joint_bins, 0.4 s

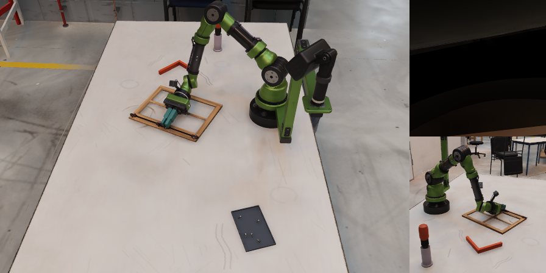R joints 27 50 14 119 71 72 -8, 418 103 35, 40 87 -30, -91 42 0, 6. Camera 219 1229 1043, 3 -72 -69, -100 -4 -1

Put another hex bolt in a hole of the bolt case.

128 128 128 127 128 128 128 54
